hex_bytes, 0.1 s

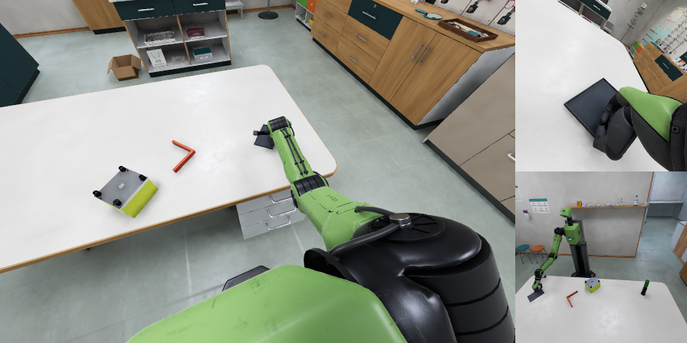R 64 672 605, -2 100 -6, 7 6 100, 1, tips 18 35 107, 19 59 108, 6 43 74, -10 40 66. Base. Head -22 56. Camera 1435, 0 83 56, 100 0 0

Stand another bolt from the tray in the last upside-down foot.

80C80080D800800800FE0800800800800800800800800800800800800800800800800800
